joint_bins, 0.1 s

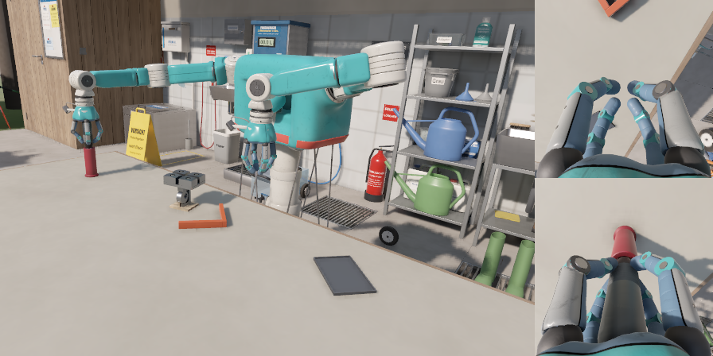R joints 69 52 -60 47 83 -87 -156, 595 -443 135, 0 2 -100, -96 29 0, 24, tips 0 -18 122, 19 0 122, 0 19 122, -18 0 123. L joints 85 73 -85 121 -86 76 -45, 392 269 179, 0 0 -100, -34 -94 0, 16, tips 0 15 123, 15 0 123, 0 -15 123, -15 0 123. Torso joints 435. Base. Camera 1041 986 470, -66 -69 -31, -73 68 6

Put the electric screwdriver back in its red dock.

127 128 128 128 128 128 128 19 128 128 128 128 128 128 128 128 128 128 128 128 128 128 128 128 128 128 128 33 128 128 128 128 128 128 128 128 128 128 128 128 128 128 128 128
